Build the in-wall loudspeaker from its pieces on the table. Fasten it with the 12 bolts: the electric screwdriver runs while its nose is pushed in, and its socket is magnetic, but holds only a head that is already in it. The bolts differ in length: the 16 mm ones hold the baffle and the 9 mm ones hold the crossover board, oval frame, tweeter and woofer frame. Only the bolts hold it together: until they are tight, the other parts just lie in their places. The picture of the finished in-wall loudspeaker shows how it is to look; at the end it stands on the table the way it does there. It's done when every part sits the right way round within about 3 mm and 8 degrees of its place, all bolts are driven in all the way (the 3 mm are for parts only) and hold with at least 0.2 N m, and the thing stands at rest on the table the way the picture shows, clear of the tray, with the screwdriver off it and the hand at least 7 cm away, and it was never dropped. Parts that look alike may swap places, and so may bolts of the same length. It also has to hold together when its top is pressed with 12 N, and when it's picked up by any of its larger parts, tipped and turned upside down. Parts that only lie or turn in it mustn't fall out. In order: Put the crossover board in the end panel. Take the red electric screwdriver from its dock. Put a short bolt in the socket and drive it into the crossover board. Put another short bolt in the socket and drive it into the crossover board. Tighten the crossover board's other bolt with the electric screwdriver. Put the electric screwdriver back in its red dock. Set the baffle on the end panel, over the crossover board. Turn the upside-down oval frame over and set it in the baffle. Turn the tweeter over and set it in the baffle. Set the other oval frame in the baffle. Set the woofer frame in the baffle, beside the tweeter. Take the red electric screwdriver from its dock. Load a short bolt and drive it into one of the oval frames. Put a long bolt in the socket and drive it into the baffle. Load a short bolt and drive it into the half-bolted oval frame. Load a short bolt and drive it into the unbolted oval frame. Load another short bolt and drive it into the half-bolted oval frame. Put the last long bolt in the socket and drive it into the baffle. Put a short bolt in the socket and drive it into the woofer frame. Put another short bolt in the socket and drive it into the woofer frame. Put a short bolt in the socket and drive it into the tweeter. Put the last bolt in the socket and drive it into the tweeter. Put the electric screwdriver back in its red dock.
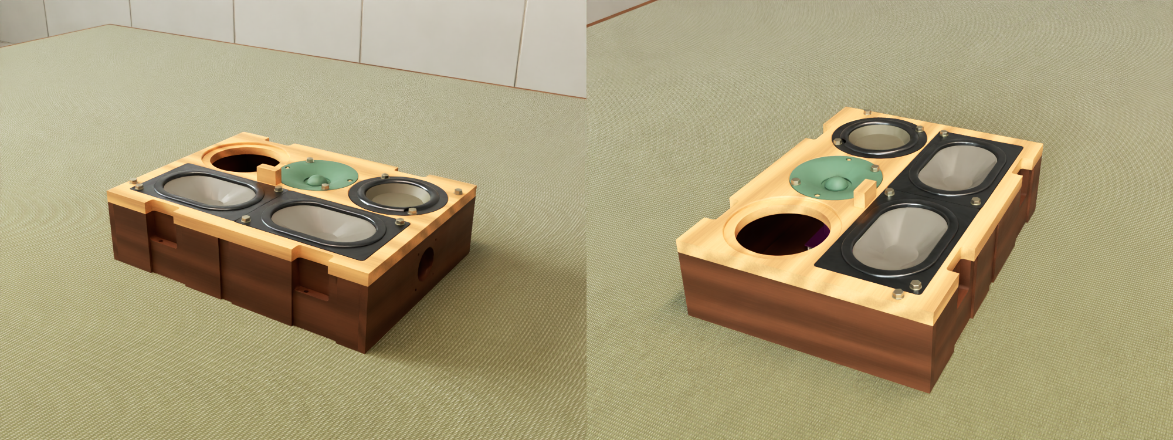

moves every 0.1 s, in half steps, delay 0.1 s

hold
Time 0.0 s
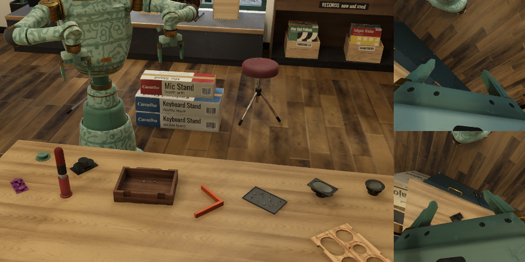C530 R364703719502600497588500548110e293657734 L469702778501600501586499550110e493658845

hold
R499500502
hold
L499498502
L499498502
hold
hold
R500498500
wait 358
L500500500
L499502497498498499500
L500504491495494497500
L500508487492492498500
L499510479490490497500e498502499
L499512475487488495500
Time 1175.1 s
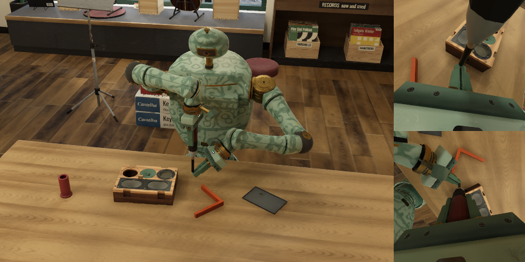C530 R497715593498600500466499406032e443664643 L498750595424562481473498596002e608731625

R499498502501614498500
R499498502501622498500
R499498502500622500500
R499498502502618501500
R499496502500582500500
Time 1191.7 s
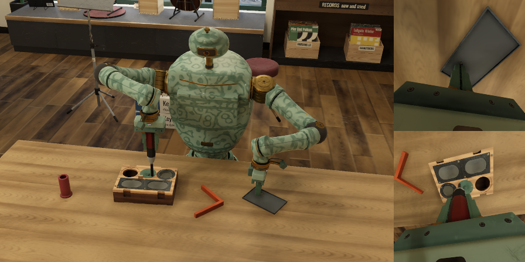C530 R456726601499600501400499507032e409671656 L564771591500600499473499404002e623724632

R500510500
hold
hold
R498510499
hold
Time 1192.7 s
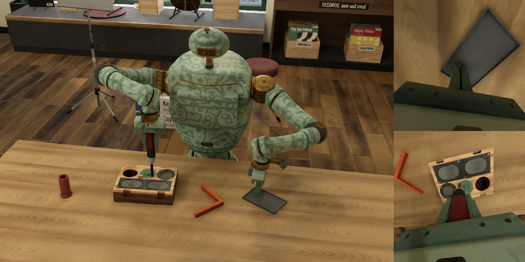C530 R456726601499600501400499507032e409671656 L564771591500600499473499404002e623724632

hold
R498510499
hold
hold
hold
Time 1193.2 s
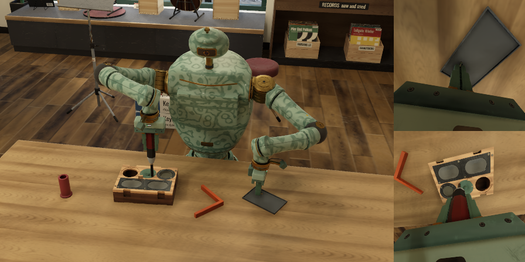C530 R456727601499600501400499507032e409671656 L564771591500600499473499404002e623724632

hold
hold
hold
hold
hold
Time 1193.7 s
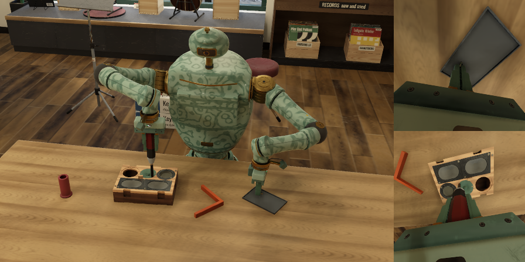C530 R456727601499600501400499507032e409671656 L564771591500600499473499404002e623724632

hold
hold
R500508500500502500500
hold
hold
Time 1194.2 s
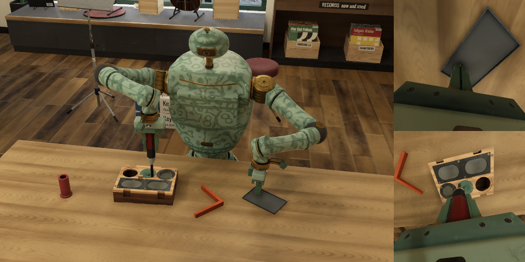C530 R456727601499600502400499508032e409671655 L564771591500600499473499404002e623724632

hold
hold
hold
hold
hold
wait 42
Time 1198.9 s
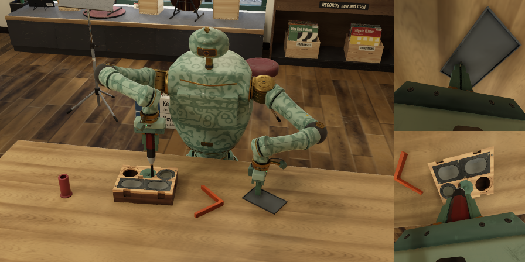C530 R456727601499600501400499508032e409671655 L564771591500600499473499404002e623724632

hold
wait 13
R500504500 L500496500
R500500500 L500488500
R500490500 L496478503498506504500
R504480502 L489472503498514508500
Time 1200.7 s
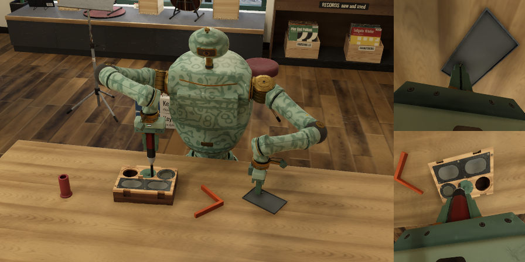C530 R456726601499600502400499508032e410670656 L563769591499600498472498404002e624723632

R514468503498496499500 L473474509494532520500
R528456503498494499500 L458476512489552530500
R545458505500492500500 L443480515481568537500
R559464503500490500500 L434484515474576543500
R570472504500486500500 L432486514466578543500
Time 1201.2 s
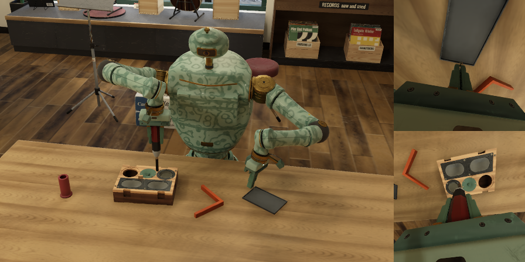C530 R463718601500600501400499503032e413667655 L553764593476597494439480424002e626724634

R575480503500486500500 L434484515462576543500
R580486503500486500500 L434482515453572543500
R579490504500484500500 L434480515447568542500
R580486507498484499500 L435478516441564541500
R579482509498486499500 L435478518435560539500
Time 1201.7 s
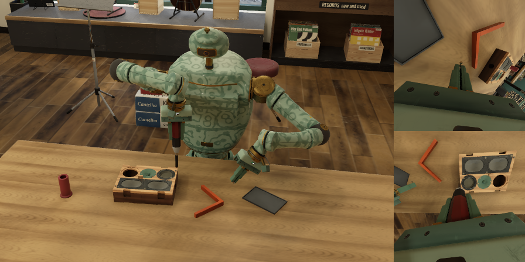C530 R485714602499600501401499489032e430663648 L533758598433574488426433498002e630733643

R579478509500486500500 L435480518429556538500
R579478504500484500500 L436480519424550538500
R572480503500486500500 L439478518422544539500
R563484503498488499500 L442476517421536536500
R547490504499492497500 L448476514428526531500
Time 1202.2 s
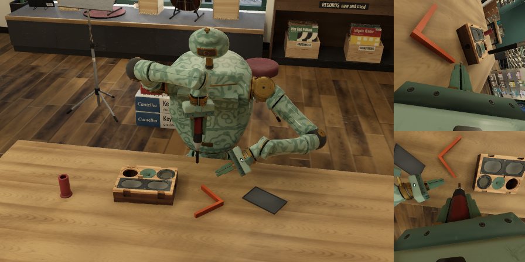C530 R504710603499600501403499477032e446660644 L518753603409538485463439570002e629743650

R530498502499494497500 L458478512441518524500
R514504503 L475482510462510517500
R504506502 L487484507482504509500
R499504502 L496488503494502504500
R500502500 L499492502
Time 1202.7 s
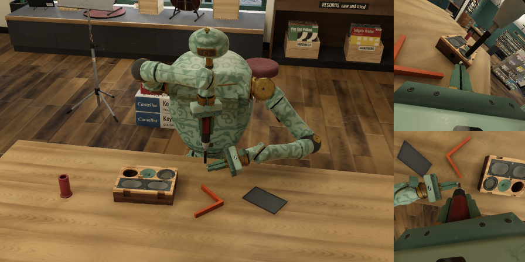C530 R508711603500600501403500474032e449661643 L512748605404521484477459588002e626748652

R500500500
hold
hold
hold
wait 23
R501498503500500500504
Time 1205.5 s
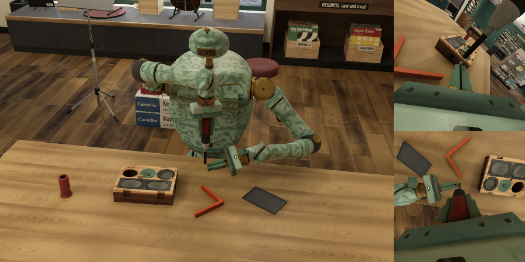C530 R508711603500600501403500474032e449662643 L512748605403521484477459588002e626748652

R507500504499478502500
R515504506499444502500
R515508506500420500500
R509510505500410500500
R502506501500460500500 L499498502
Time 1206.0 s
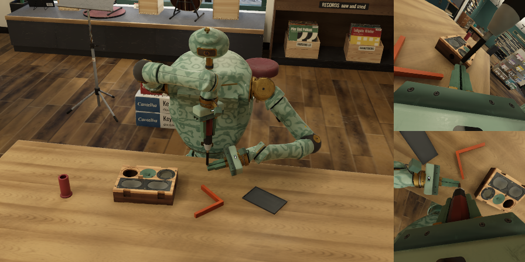C530 R511713603498600501428499431032e451662643 L512748605403521484477459588002e626748652

R500500500500544500500
R500500500500602500500
R500500500500620500500
R500500500500620500500 L500496500496500500500
R499498502500620500500 L500496500491500500500
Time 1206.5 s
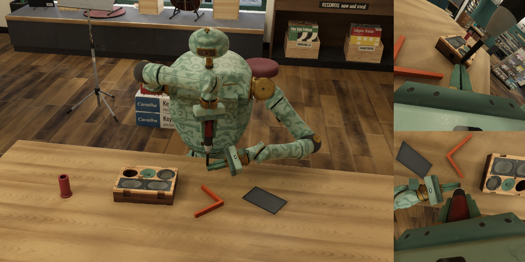C530 R511714603499600502401499487032e451663642 L512748605404521484477459588002e626748651

R499498502498590499500 L500496500484500496500
R499498502500544500500 L503498499476500494500
R501498503500482500500 L501498498471500494500
R502500501500424500500 L502500496470500493500
R501498503500390500500 L501498498469500491500
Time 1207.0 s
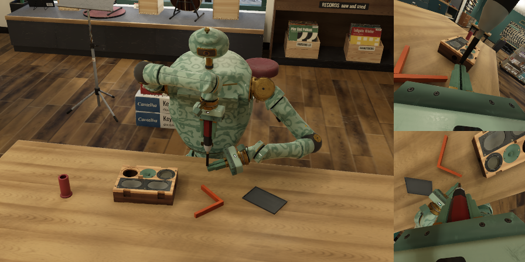C530 R511714603500600502401499514032e452663642 L512748605405522480475480595002e627747652

R501498503498380499500 L501498498471500492500
R501498503498380499500 L499498497476500494500
R502498501498380499500 L498498499486500497500
R502496501500408500500
R502496501500456500500
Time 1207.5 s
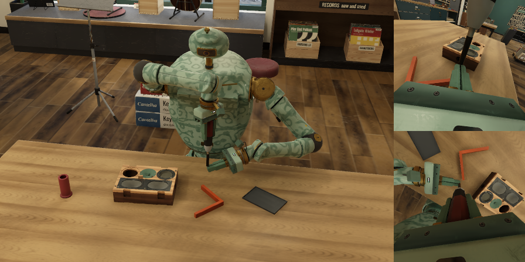C530 R512714602498600501431499428032e451662643 L512749604406523476474498597002e627747651

R501498503499518497500 L501498503500500500500
R499498502499576497500
R499498502498610499500 L499498502
R500498500500620500500
R499498502500620500500
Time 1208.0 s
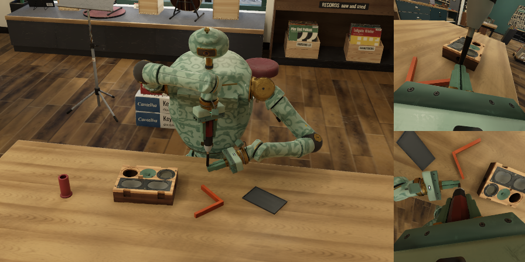C530 R511714603499600501406499466032e451662642 L512749604406523476474498597002e627747651

R497498501500622500500e500508496
R499498502499592502500
R499498502499544502500
hold
hold
